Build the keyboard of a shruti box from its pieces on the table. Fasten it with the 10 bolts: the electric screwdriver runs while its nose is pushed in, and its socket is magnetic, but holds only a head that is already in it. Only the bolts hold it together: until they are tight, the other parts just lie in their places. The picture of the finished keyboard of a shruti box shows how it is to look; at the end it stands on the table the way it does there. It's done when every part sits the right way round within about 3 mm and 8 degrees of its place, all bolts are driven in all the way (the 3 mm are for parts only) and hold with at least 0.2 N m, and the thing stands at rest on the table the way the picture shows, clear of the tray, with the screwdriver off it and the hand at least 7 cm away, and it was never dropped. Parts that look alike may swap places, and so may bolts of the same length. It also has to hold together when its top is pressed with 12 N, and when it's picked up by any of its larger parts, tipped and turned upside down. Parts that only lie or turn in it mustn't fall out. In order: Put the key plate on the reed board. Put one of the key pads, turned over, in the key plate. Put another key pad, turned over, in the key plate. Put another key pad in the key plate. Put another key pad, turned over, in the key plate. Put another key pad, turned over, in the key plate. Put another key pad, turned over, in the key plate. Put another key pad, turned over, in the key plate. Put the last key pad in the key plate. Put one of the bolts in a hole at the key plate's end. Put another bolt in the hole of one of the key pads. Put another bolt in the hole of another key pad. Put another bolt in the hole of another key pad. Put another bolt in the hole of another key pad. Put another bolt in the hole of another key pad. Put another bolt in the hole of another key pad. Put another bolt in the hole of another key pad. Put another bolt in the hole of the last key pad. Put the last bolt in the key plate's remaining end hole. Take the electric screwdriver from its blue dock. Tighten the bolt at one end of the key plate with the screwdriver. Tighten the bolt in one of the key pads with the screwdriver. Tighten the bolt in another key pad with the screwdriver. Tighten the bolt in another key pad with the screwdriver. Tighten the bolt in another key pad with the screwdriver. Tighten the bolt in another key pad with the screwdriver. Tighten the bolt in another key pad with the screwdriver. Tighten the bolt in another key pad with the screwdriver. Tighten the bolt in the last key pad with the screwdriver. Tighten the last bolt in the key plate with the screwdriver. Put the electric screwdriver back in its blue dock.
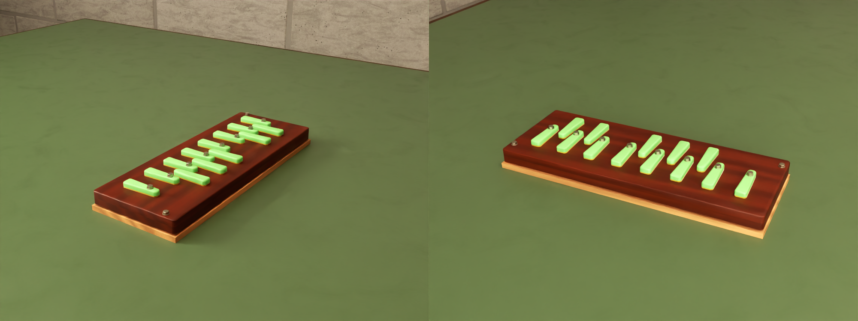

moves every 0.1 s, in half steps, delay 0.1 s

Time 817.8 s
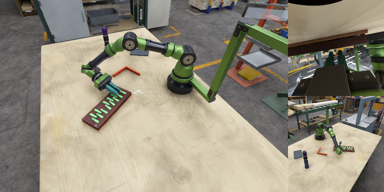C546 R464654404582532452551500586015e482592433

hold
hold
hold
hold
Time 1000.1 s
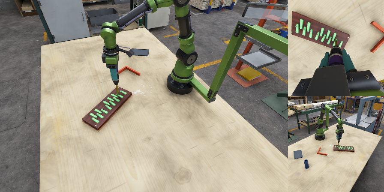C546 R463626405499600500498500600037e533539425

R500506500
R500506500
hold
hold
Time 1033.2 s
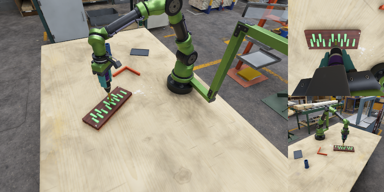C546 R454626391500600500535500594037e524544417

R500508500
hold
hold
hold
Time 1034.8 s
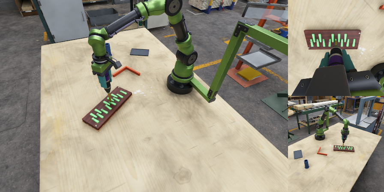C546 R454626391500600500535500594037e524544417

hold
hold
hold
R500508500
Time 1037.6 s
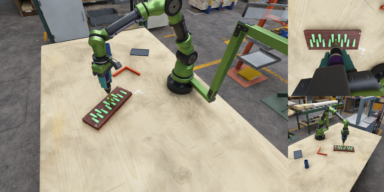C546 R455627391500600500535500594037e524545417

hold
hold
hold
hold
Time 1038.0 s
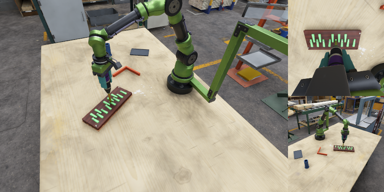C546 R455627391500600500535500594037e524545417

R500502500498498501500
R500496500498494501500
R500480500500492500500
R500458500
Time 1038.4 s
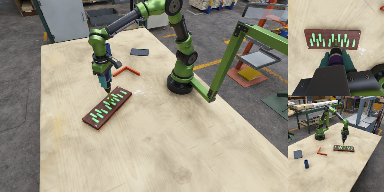C546 R455625391500600500532500595037e524544417

R499448498500504500500
R498468497498516501500
R498490494500526500500
R499498491500532500500
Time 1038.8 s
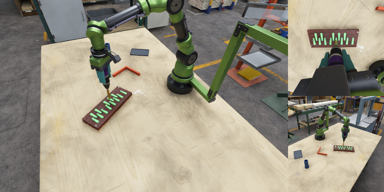C546 R454619390500600500541500591037e525544417

R499498488500536500500
R499496491498536501500
R499496491500536500500
R499496491500536500500
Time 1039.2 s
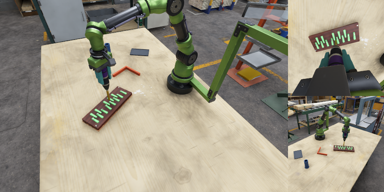C546 R454619388500600500563500577037e525544416

R499498491501534502500
R500498493500532500500
R500498493500524500500
hold
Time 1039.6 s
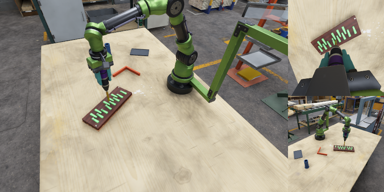C546 R454619387500600500578500562037e525545414

hold
R500498500500500500500
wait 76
R496500498
R493504493
R487512489
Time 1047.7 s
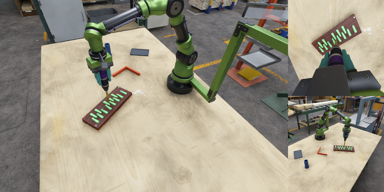C546 R453619386499600501580500560037e524545413

R483516487
R486516491
R491510494
R496504498
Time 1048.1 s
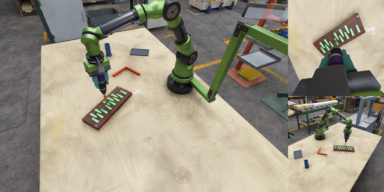C546 R451622384500600501580500560037e522547411

hold
hold
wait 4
R499498498
hold
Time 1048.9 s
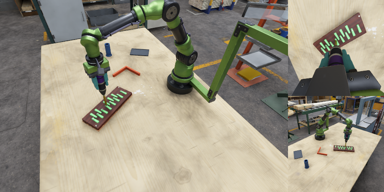C546 R450623384499600500580500560037e521548411

R502500499
R500502500
R500504500
R500504500
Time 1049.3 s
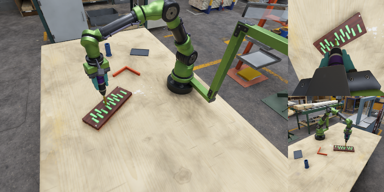C546 R450624384499600500580500560037e521548411

hold
hold
hold
hold
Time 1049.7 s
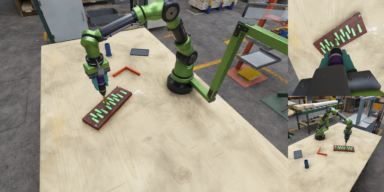C546 R450624384499600500580500560037e521548411

hold
hold
R500498500
R500494500
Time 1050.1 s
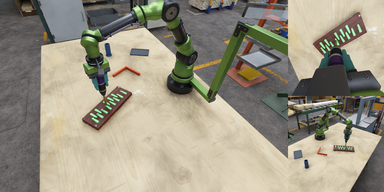C546 R450624384500600500580500560037e521548411

R496486498
R492480496
R490482493
R489486491
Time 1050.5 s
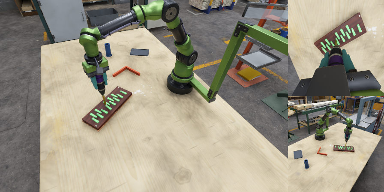C546 R449622383500600501580500560037e521548411

R491492494
R496496498
hold
hold
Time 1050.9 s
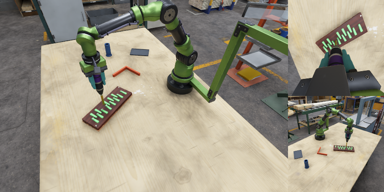C546 R448620382499600500580500560037e519549410

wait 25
R501498502
R509504506
R513508508
R510510507
R506508505
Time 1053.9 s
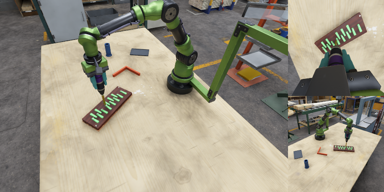C546 R449622383499600500580500560037e521548411

hold
hold
R500498500
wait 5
R500500500
R500502500
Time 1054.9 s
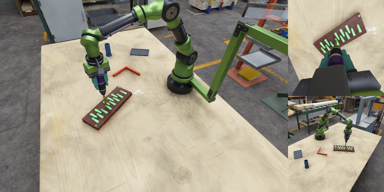C546 R450623384499600500580500560037e521548411

R500504500
R500504500
hold
hold
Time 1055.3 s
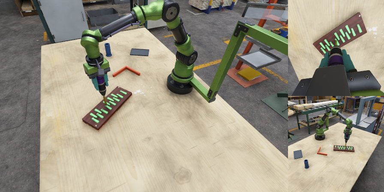C546 R450624384499600500580500560037e521548411

hold
hold
hold
hold
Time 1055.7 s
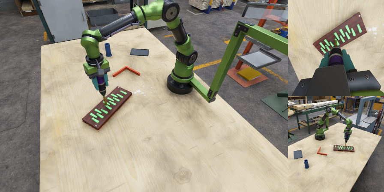C546 R450624384500600500580500560037e521548411

R500500500
R500496500
R499490498
R495480496
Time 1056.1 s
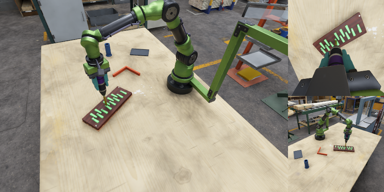C546 R450624384500600501580500560037e521548411

R491478494
R487484492
R487490492
hold
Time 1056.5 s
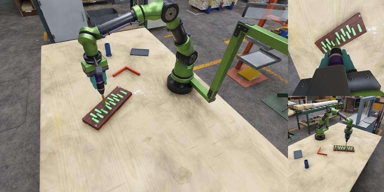C546 R448620382500600501580500560037e519549410

hold
hold
hold
hold
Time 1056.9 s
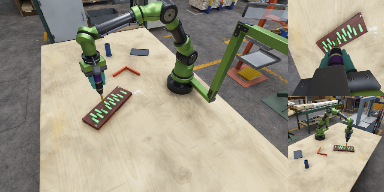C546 R448620382499600500580500560037e519549410

hold
hold
hold
hold
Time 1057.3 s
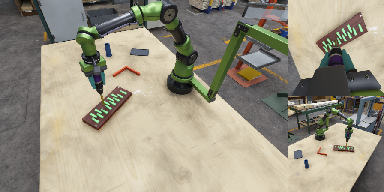C546 R448620382499600500580500560037e519549410

hold
hold
hold
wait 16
R507502503500494500500
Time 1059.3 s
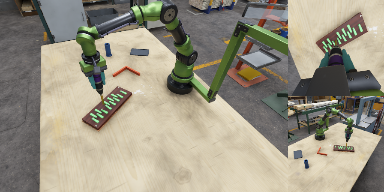C546 R448620382499600500580500560037e519549410

R513508508500488500500
R513512508500488500500
R509512506500490500500
R507506503
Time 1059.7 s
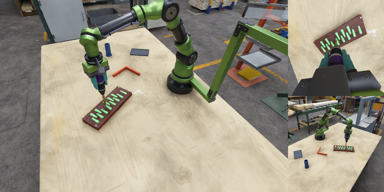C546 R450622383499600500575500566037e521548411

hold
hold
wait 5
R500500500
R500502500
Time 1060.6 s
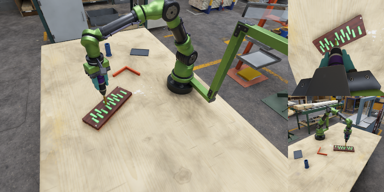C546 R450623384499600500574500567037e521548411

R500504500
R500502500
R500502500
hold
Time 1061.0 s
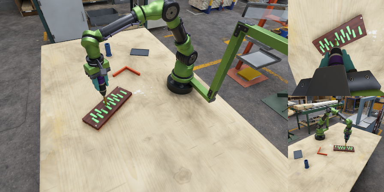C546 R450624384499600500574500567037e521548411

hold
hold
hold
hold
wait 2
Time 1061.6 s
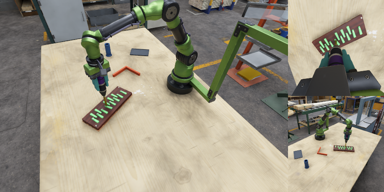C546 R450624384499600500574500567037e521548411

R500498503
hold
R501500502
R500500500
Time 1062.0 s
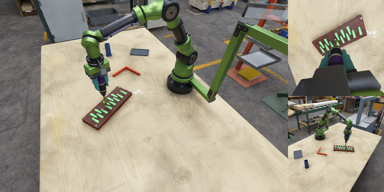C546 R450625384499600500574500567037e521548411

R500500500
R500500500
hold
hold
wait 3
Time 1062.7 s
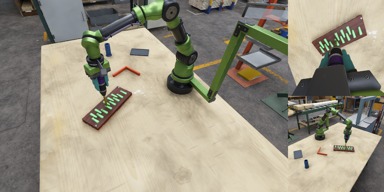C546 R450625384499600500574500567037e521548411

hold
hold
hold
hold
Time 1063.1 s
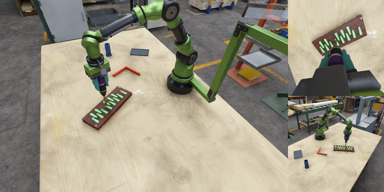C546 R450625384499600500574500567037e521548411

hold
R500502500
R500504500
R500506500
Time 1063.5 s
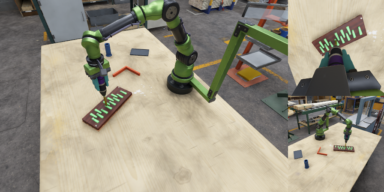C546 R450625384499600500574500567037e521548411

R500506500
R500506500
hold
R500506500
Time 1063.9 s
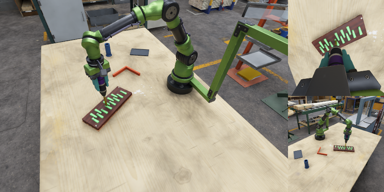C546 R450625384499600500574500567037e521548411

hold
R500506500
hold
R500506500
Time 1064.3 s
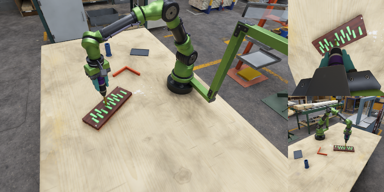C546 R450625384499600500574500567037e521548411

hold
R500506500
hold
R500506500
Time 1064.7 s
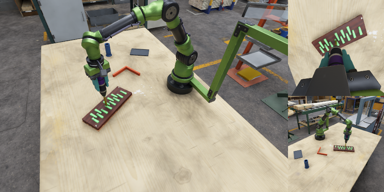C546 R450625384499600500574500567037e521548411

hold
hold
R500506500
hold
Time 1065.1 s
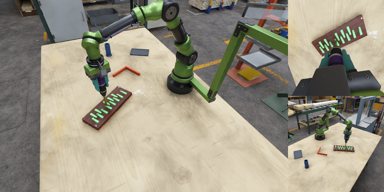C546 R450626384499600500574500567037e521548411

hold
R500508500
hold
R500506500
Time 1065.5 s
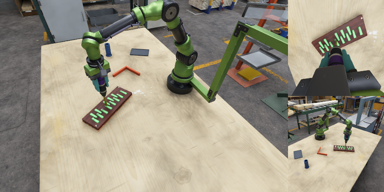C546 R450626384499600500574500567037e521548411

hold
hold
hold
R500506500
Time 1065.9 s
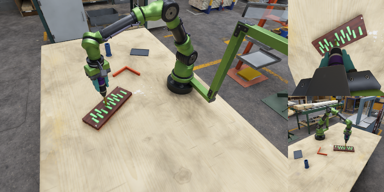C546 R450626384499600500574500567037e521548411

hold
hold
R500506500
hold
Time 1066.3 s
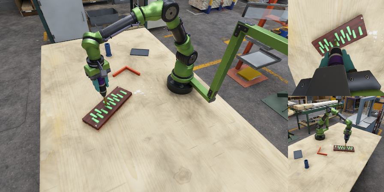C546 R450626384499600500574500567037e521548411

R500508500
hold
R500506500
hold
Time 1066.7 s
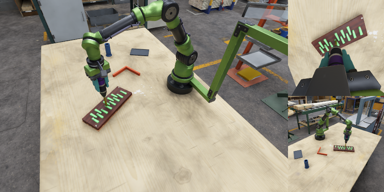C546 R450626384499600500574500567037e521548411

hold
hold
hold
hold
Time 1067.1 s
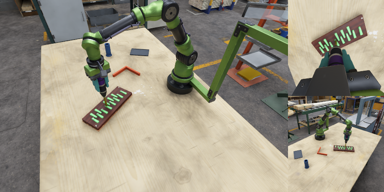C546 R450626384499600500574500567037e521548411

hold
hold
hold
hold
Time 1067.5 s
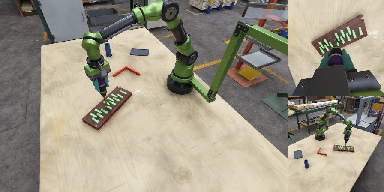C546 R450626384499600500574500567037e521548411

hold
hold
hold
R500506500
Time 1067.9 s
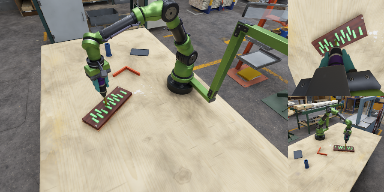C546 R450626384499600500574500567037e521548411

hold
hold
hold
hold
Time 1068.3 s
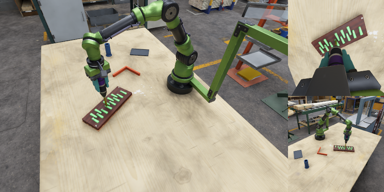C546 R450626384499600500574500567037e521548411

R500506500
hold
hold
hold
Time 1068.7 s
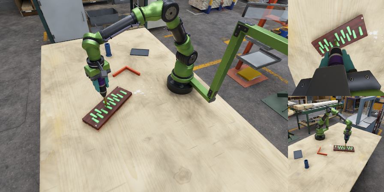C546 R450627384499600500574500568037e521548411

hold
R500506500
hold
hold
